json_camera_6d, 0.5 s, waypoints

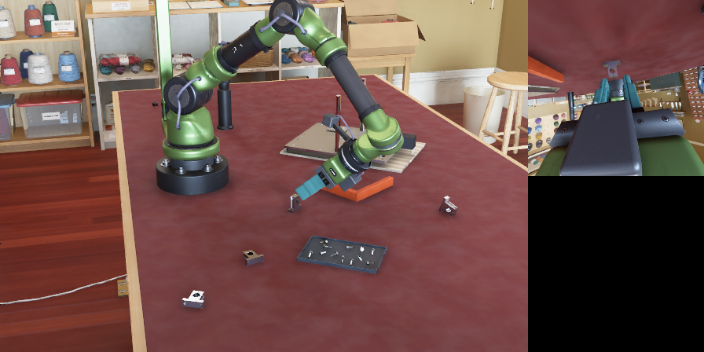R 91 26 1442, -63 47 62, -52 34 -78, 26. Camera 617, -1 -93 -37
{"arm": {"position": [0.091, 0.026, 1.442], "rotation": [0.579, 0.815, -0.031, -0.524, 0.342, -0.780], "gripper": 0.026}}

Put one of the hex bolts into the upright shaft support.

{"arm": {"position": [0.111, -0.003, 1.387], "rotation": [0.797, 0.533, 0.282, -0.033, 0.506, -0.862], "gripper": 0.011}}
